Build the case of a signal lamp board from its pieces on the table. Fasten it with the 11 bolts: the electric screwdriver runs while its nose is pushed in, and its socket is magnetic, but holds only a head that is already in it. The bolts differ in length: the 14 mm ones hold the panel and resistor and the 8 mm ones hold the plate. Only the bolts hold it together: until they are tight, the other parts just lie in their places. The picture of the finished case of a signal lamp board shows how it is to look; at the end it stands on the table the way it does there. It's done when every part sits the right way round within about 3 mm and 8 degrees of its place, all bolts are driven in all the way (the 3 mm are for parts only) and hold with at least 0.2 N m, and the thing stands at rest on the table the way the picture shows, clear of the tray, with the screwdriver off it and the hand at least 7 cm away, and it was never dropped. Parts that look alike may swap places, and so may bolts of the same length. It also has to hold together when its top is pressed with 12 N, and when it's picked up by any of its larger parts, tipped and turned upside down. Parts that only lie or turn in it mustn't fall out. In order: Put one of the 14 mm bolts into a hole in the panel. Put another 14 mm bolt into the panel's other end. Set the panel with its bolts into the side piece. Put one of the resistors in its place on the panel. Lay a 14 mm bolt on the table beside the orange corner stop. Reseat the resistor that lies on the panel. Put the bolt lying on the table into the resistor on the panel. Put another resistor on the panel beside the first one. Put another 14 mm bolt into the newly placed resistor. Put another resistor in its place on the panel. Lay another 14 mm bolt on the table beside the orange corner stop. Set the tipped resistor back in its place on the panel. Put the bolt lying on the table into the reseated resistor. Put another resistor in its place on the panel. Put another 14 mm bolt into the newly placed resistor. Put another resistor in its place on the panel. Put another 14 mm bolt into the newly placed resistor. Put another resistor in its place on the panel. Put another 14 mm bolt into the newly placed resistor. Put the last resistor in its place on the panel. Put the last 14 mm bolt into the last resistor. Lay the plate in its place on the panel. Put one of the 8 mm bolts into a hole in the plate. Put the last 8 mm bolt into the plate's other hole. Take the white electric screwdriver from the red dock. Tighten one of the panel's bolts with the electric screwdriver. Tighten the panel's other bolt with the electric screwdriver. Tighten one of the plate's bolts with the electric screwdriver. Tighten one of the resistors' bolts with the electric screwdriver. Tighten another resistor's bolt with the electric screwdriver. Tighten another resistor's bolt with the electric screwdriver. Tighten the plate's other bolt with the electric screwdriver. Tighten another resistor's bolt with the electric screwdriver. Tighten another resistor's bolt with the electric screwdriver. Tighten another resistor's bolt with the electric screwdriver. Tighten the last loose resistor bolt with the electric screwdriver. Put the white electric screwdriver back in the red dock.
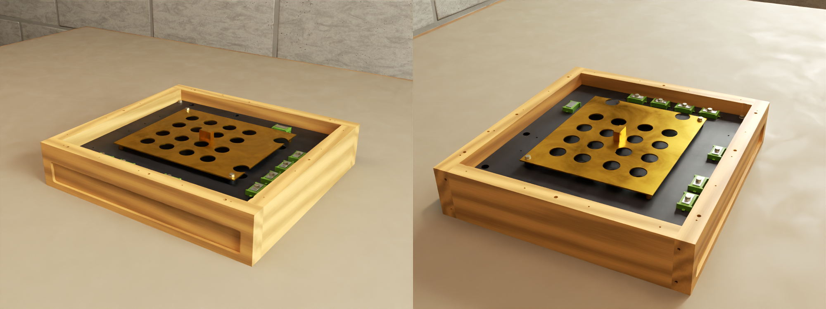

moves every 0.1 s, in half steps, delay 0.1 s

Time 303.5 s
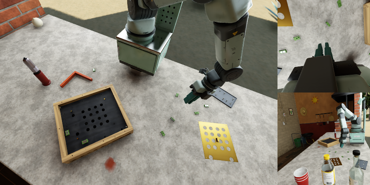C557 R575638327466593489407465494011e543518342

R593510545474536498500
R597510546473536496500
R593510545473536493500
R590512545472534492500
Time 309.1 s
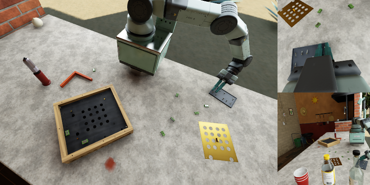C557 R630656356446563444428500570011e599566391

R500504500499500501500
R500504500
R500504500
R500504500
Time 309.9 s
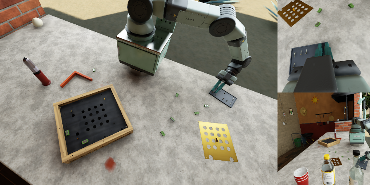C557 R630657356445562444428500570011e599569392

R500500500
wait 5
R501500499
hold
R501502499
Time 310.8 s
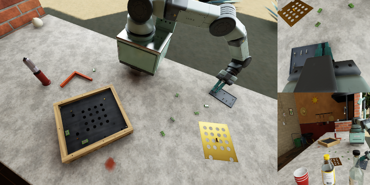C557 R630657356445562444428500570011e599569392

R501504499
R500500500
hold
hold
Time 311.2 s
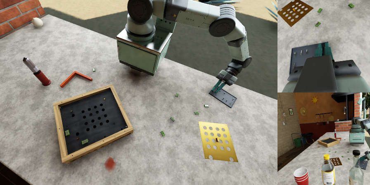C557 R630657356445562444428500570011e599569392

hold
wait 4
R501500499
R503500497
R503502497
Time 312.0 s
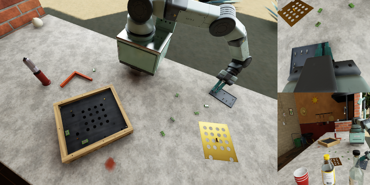C557 R630657356445562444428500570011e599569392

hold
R501502499
R500504500
hold
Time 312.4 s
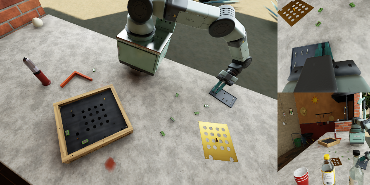C557 R630658355445562444428500570011e599570392

R500504500
R500504500
R500500500
hold
hold
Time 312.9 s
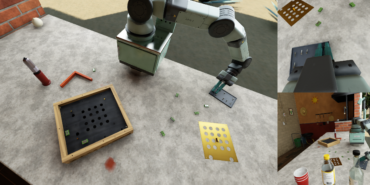C557 R630658355445562444428500570011e599570392

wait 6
R500500500500500500489
hold
hold
hold
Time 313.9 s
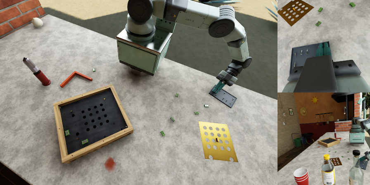C557 R630658355445562444428500570006e599570392

hold
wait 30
R497488500
R496472499501500501500
R483456489509498506500
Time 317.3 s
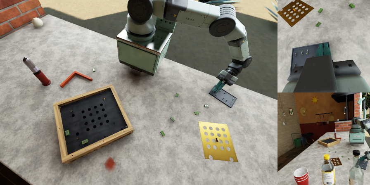C557 R630656355445562444428500570006e599569392

R464448479519494510500
R443450467529488514500
R427458457537484519500
R416468452543482519500
